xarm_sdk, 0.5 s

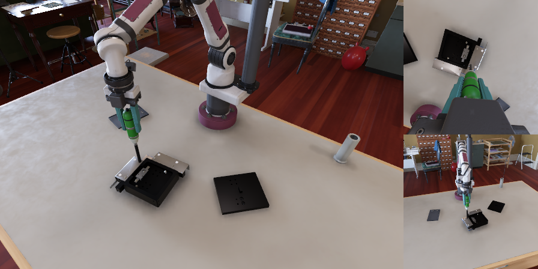R 405 -45 201, 0 -1 -100, 43 -90 1, 31. Camera 693 424 652, -59 -43 -68, -60 80 1
arm.set_servo_cartesian([404.9, -44.8, 201.2, 179.4, 0.2, 25.3])
arm.set_gripper_position(327)

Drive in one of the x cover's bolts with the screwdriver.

arm.set_servo_cartesian([372.3, -19.6, 214.6, 179.4, 0.4, 25.2])
arm.set_gripper_position(0)
